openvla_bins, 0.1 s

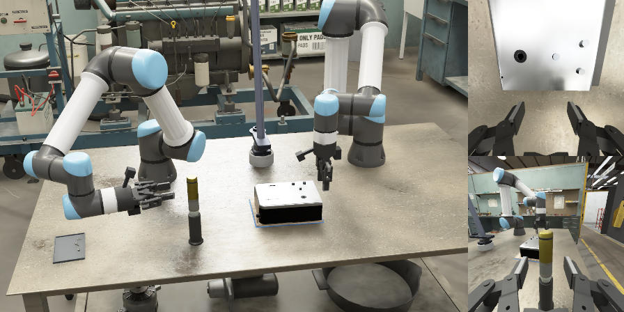R -206 106 1776, 95 -15 27, 31 40 -86, 56. L 301 83 1990, 3 90 43, -10 -42 90, 66. Camera 1045, -3 -90 -43

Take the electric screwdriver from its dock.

129 140 133 128 128 128 167 128 128 128 128 128 128 197
